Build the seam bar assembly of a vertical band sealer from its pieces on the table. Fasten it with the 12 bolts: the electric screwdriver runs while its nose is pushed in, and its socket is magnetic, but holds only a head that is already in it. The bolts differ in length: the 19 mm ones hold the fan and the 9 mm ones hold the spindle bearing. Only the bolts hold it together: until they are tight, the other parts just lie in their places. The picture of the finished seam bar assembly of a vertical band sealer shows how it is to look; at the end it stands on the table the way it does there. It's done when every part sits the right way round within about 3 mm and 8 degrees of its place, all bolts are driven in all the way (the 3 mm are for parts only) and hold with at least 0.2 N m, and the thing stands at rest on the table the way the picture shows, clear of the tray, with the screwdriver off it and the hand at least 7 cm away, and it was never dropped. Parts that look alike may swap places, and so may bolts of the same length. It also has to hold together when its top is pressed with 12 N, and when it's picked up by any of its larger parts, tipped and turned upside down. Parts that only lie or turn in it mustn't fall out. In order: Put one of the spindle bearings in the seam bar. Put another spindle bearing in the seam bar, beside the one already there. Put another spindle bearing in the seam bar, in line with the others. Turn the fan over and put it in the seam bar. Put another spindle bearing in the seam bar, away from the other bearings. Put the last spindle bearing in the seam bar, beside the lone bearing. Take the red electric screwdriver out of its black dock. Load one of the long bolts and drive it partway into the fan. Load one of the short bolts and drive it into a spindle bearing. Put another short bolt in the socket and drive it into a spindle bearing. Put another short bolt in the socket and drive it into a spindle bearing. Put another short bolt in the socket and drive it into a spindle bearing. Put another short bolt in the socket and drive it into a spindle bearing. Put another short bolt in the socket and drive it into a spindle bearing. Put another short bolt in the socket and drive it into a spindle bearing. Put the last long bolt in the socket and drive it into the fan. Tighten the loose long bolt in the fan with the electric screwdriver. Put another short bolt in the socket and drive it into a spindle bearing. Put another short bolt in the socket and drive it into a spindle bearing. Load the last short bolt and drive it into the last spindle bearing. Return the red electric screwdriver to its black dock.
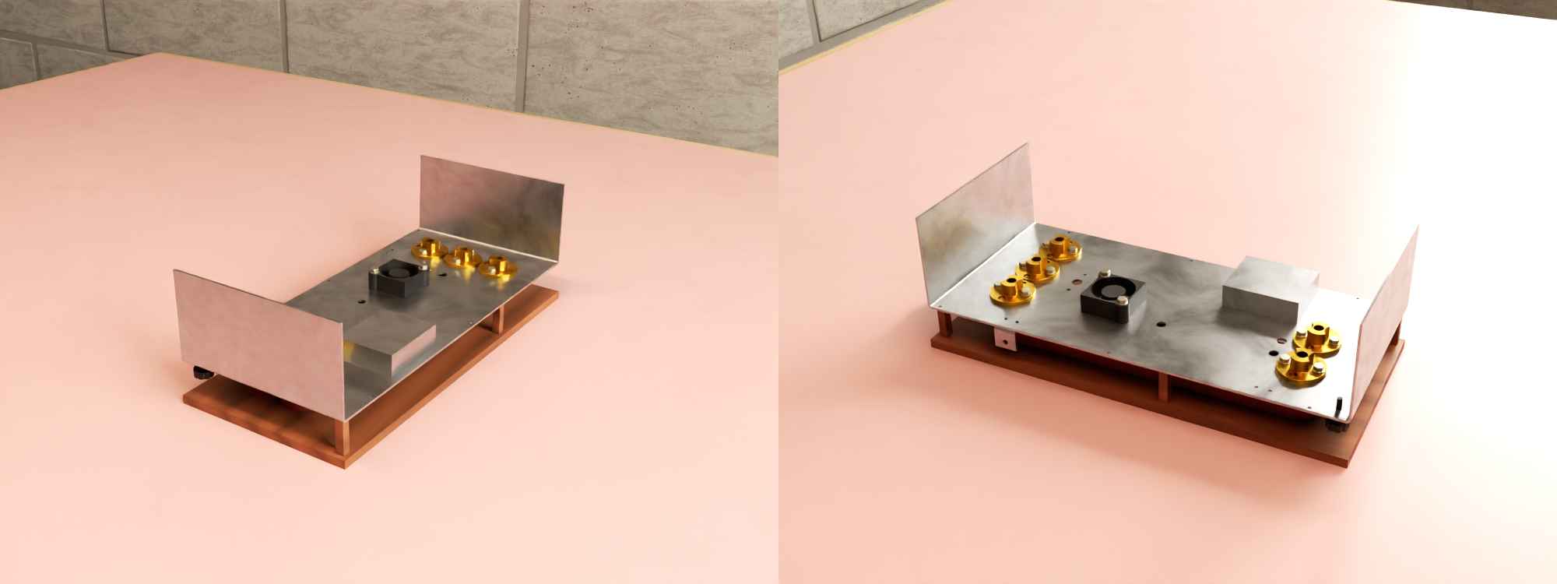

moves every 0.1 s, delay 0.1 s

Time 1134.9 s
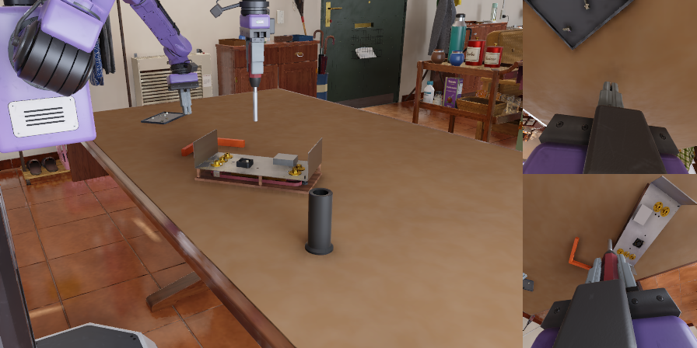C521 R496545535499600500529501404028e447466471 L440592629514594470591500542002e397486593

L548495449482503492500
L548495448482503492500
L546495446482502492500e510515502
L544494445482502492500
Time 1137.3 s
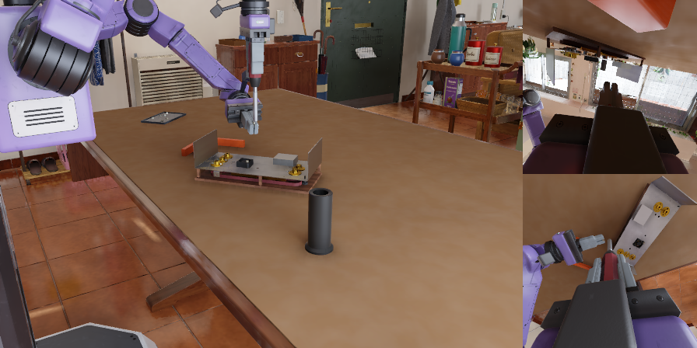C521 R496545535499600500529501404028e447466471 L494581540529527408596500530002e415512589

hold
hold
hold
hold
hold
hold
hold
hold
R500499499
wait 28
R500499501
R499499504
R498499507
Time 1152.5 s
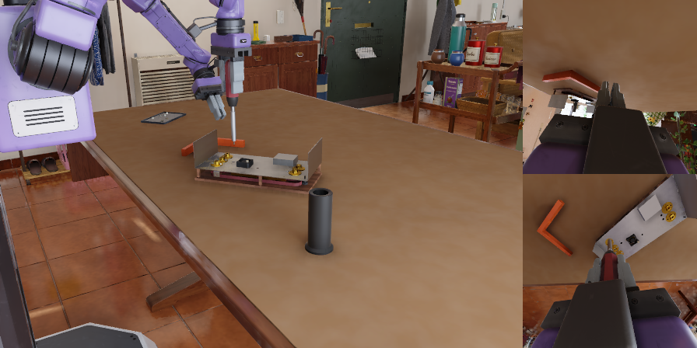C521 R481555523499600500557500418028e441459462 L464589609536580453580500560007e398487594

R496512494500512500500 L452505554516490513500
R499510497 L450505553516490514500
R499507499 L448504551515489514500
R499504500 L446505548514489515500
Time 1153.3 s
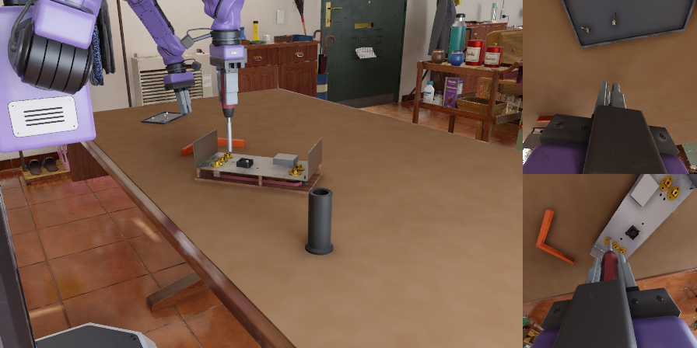C521 R480560521499600500545500411028e440459464 L430593642515598488563500577007e398483590

L447507532510492513500
L460508524508494511500
R500499500 L473509516506495508500e510511499
L485508509
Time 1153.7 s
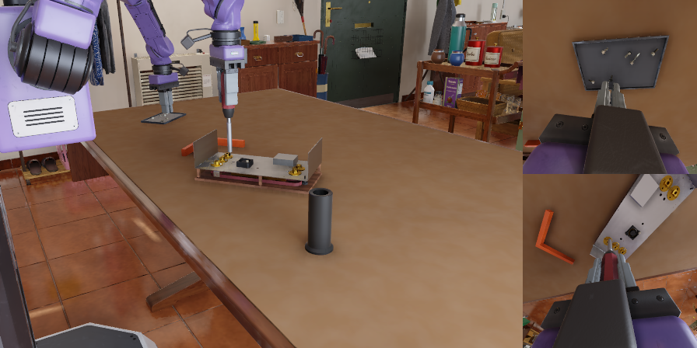C521 R480561521499600500545500411028e440459464 L413595652501600499556500583007e400485590

L493507505
L498505502
hold
hold
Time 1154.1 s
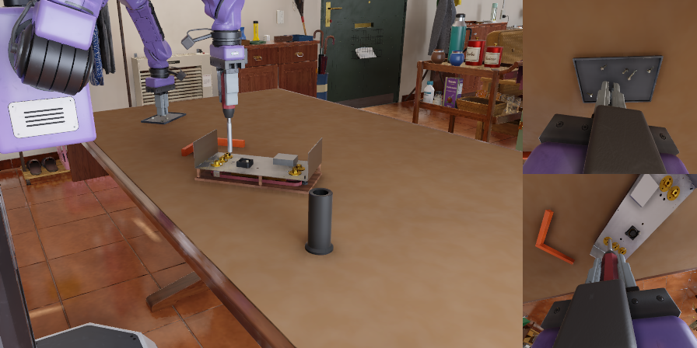C521 R480561521499600500545500411028e440460463 L411598653498600502555500584007e401487591

hold
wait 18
R500501500
R501502500
R501503499
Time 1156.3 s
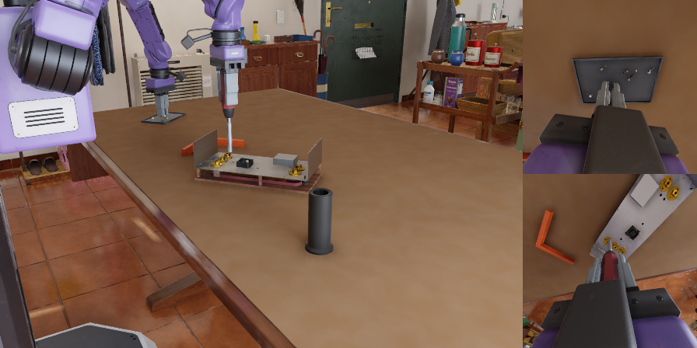C521 R480561521499600500545500411028e440460464 L411598653498600502555499584007e401487591

R501503499
hold
R501501500
hold
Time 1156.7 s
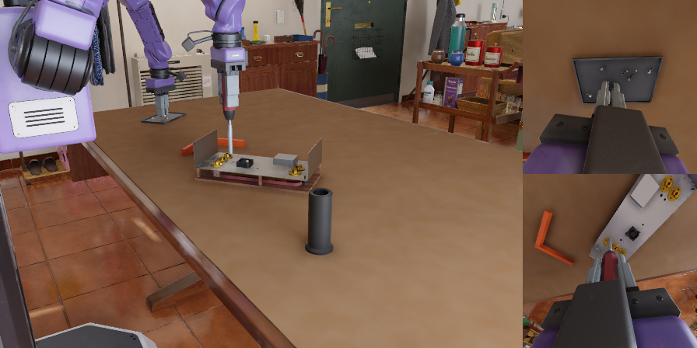C521 R480562521499600500545500411028e441460464 L411598653498600502555499584007e401487591

R500500501
R499500501
R498500501
R498500500
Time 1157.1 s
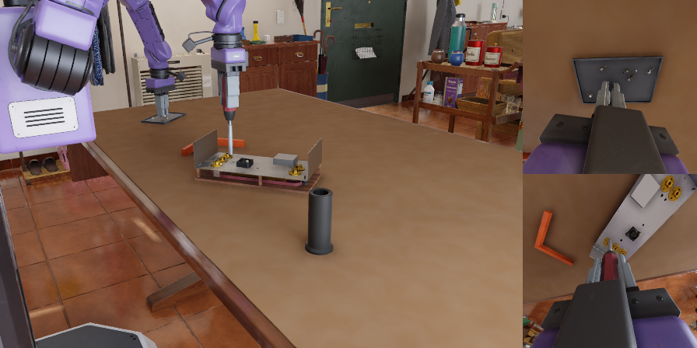C521 R480562521499600500545500411028e441460464 L411598653498600502555499584007e401487591

R498500499
R499500498
R500500497
R501500498
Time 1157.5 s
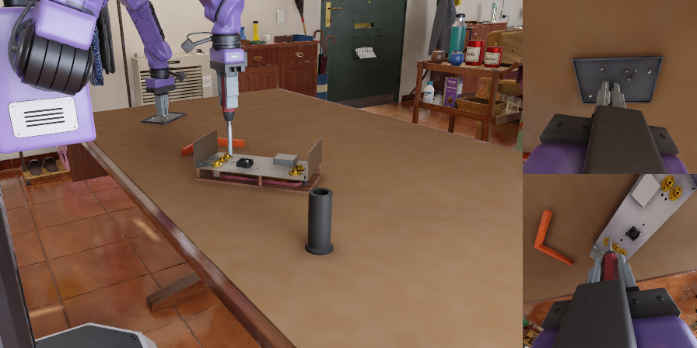C521 R480562521500600500545500411028e440460464 L411598653498600502555499584007e401487591

R502500499
R502500500
R502501501
R501500502
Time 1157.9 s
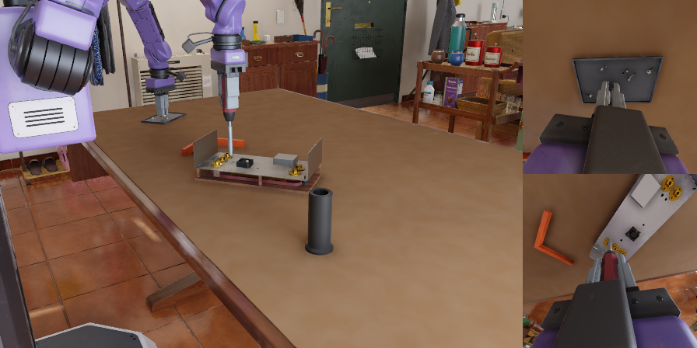C521 R480563521499600500545501411028e441460464 L411598653498600502555499584007e401487591

R500500502
R499500501
R499500499
hold
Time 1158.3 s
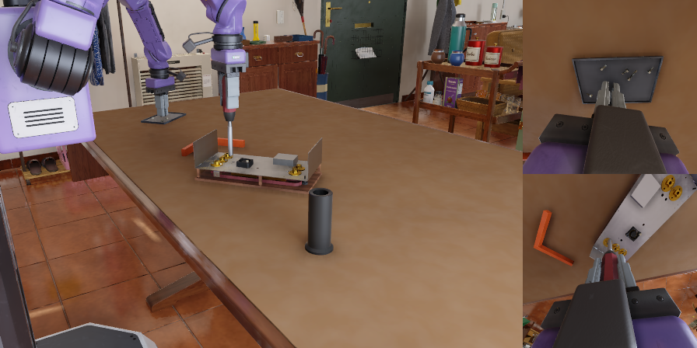C521 R480563521499600499545500411028e441460465 L411598653498600502555499584007e401487591

hold
hold
hold
hold
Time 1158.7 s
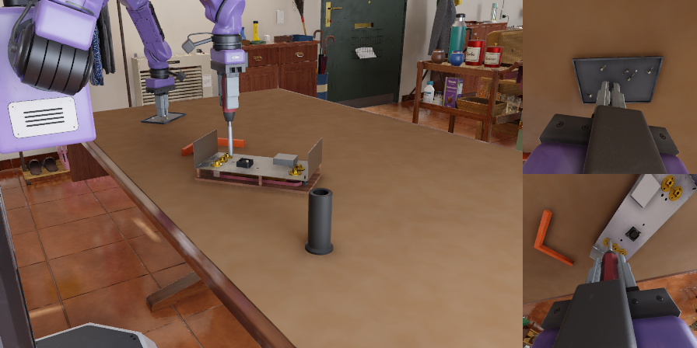C521 R480563521499600500545500411028e441460464 L411598653498600502555499584007e401487591

Re497499503
hold
hold
hold
hold
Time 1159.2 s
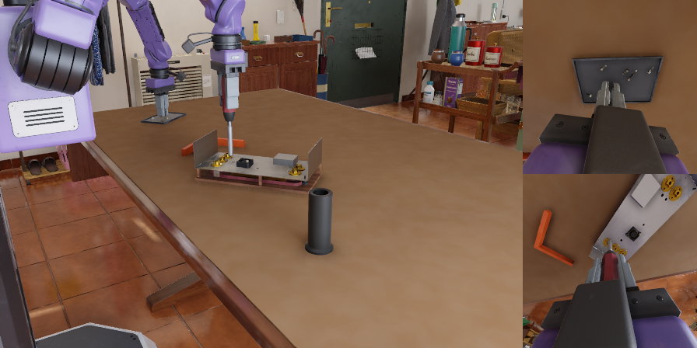C521 R480563521499600500545500411028e440460465 L411598653498600502555499584007e401487591

hold
R500503500
R500506500
R500508500
hold
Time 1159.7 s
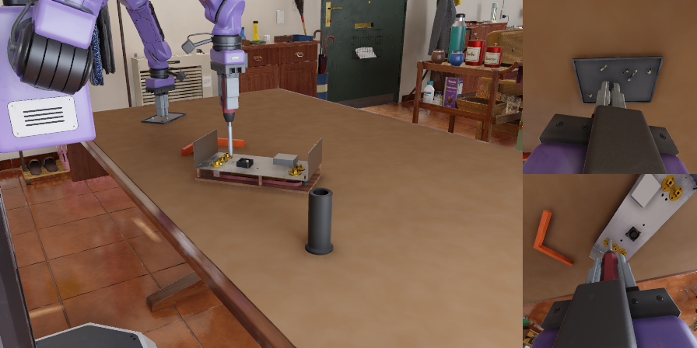C521 R480563521500600500545500411028e440460466 L411598653499600502555499584007e401487591

hold
hold
R500505500
hold
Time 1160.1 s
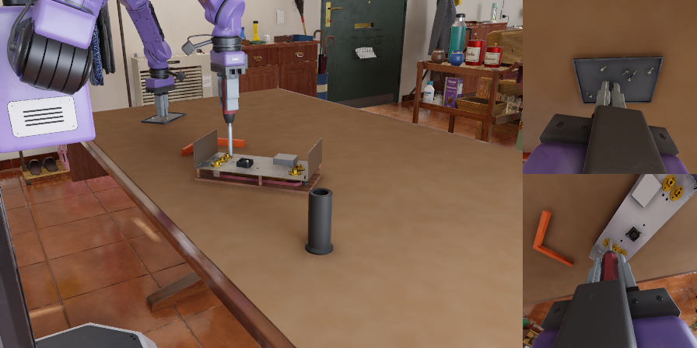C521 R480564521500600500545500411028e440460466 L411598653499600502555499584007e401487591

hold
hold
R500506499
hold
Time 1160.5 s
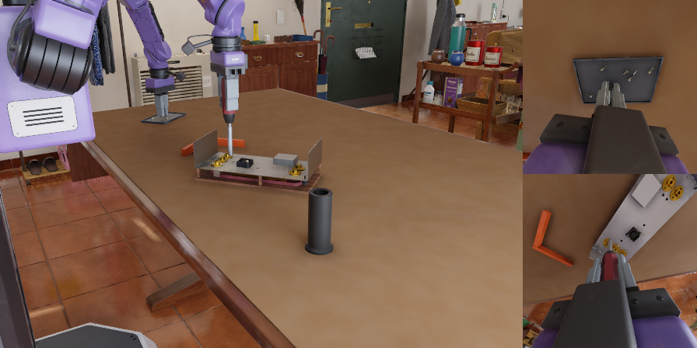C521 R480564521500600500545500411028e440460466 L411598653499600502555499584007e401487591

R500505499
hold
hold
R500505500
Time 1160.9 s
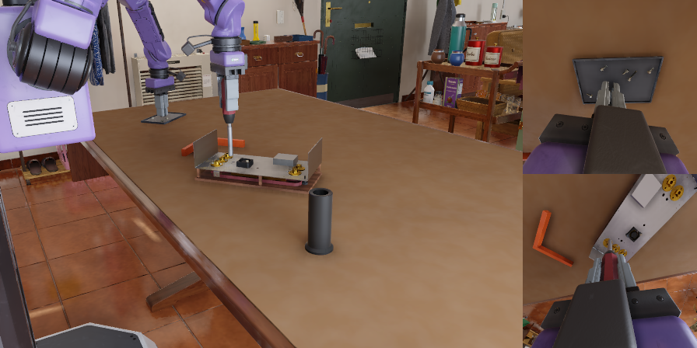C521 R480564521500600500545500411028e440460466 L411598653499600502555499584007e401487591

hold
R500505500
hold
R500506500
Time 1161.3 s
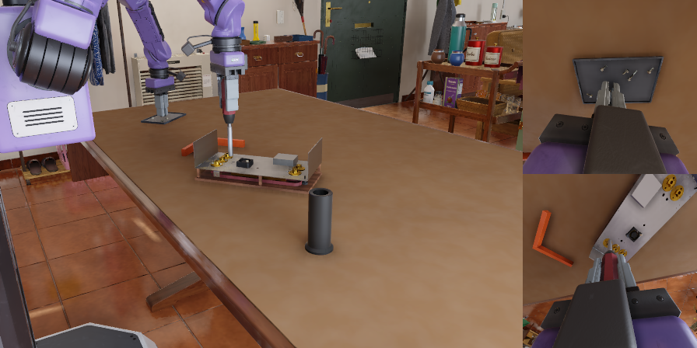C521 R480564521500600500545500411028e440460466 L411598653499600502555499584007e401487591

hold
hold
hold
hold
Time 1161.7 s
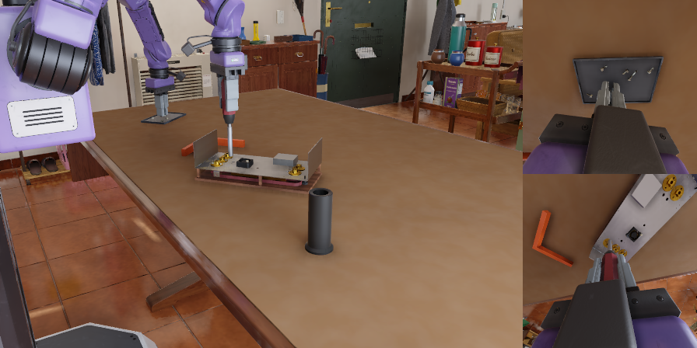C521 R480564521500600500545500411028e440460466 L411598653499600502555499584007e401487591

hold
hold
hold
hold
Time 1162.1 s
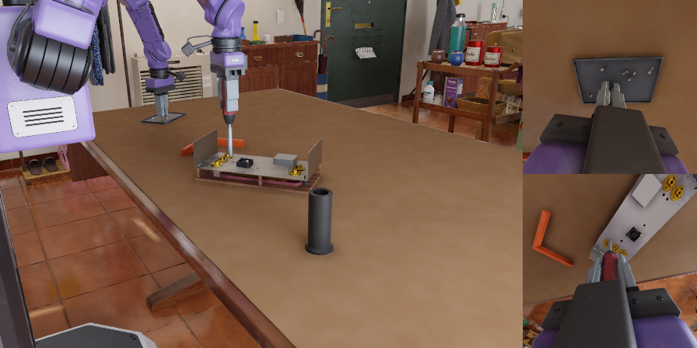C521 R480564521500600500545500411028e440461466 L411598653499600502555499584007e401487591

hold
hold
hold
R500506500
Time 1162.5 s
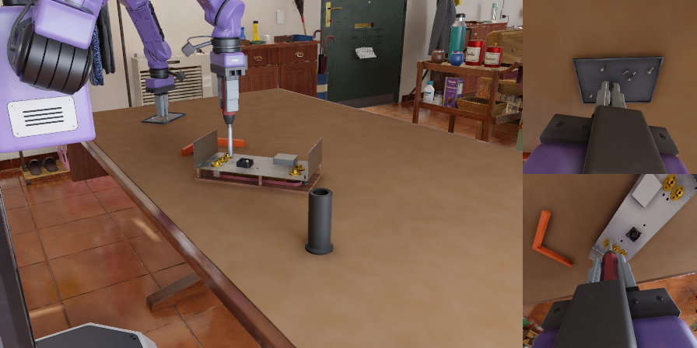C521 R480564521500600500545500411028e440461466 L411598653499600502555499584007e401487591

hold
hold
hold
hold
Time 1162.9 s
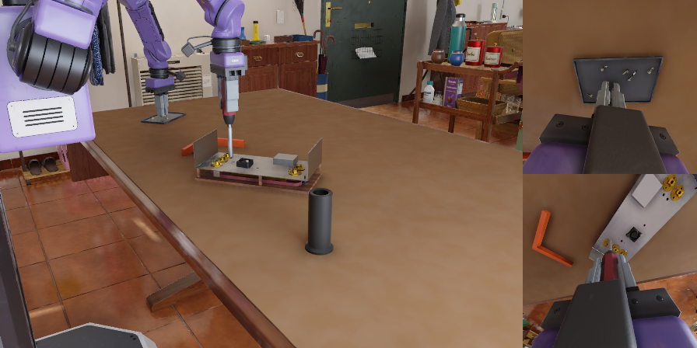C521 R480565521500600500545500411028e440461466 L411598653499600502555499584007e401487591

hold
hold
hold
hold
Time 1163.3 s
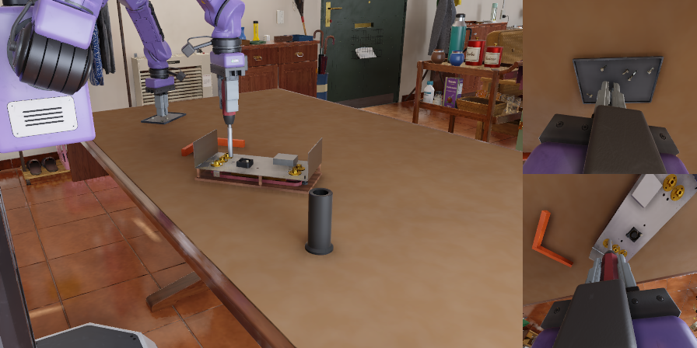C521 R480565521500600500546500411028e441461466 L411598653499600502555499584007e401487591

R500506499
hold
hold
hold
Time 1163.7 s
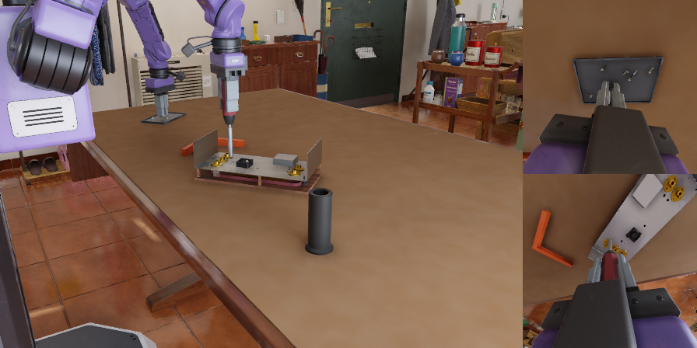C521 R480565521500600500545500411028e441461466 L411598653499600502555499584007e401487591

hold
hold
hold
hold
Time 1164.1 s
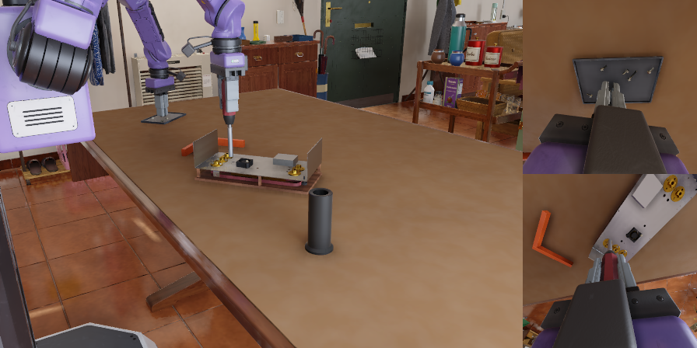C521 R480565521500600500545500411028e441461466 L411598653499600502555499584007e401487591

hold
hold
Re498502505
hold
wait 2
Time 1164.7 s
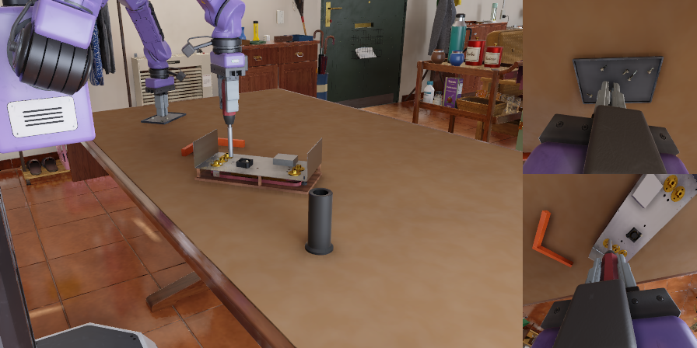C521 R480565521500600500545500411028e440461467 L411598653499600502555499584007e401487591

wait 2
R500504500
R500502500e505500497
R500499500
R500496499e507499492
